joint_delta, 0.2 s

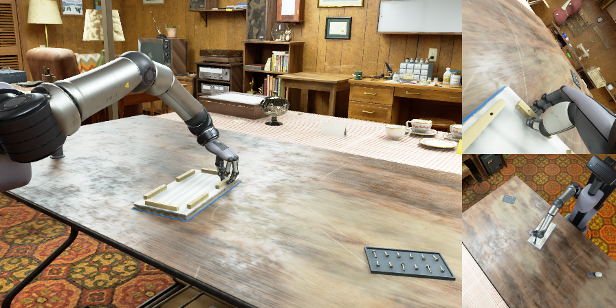R joints 111 -7 9 55 132 66 -65, 621 -158 27, 0 0 -100, 16 -99 0, 8, tips 13 27 104, 20 47 106, 5 48 106, -8 36 47. Torso joints 655. Base. Camera -300 -896 438, 76 59 -27, 62 -78 1

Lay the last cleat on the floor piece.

R500500500499500500500504t500498500i500503500m500503500r500499501 B500500500
